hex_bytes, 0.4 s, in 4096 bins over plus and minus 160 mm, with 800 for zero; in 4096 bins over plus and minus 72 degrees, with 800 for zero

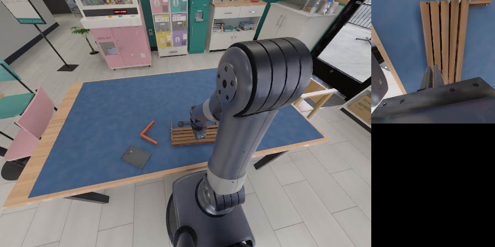R 62 610 367, 1 99 10, -30 -9 95, 6. Base. Camera 687, 0 80 60, 100 0 0

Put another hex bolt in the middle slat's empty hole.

3BD8067E783B9488D2F43800800800
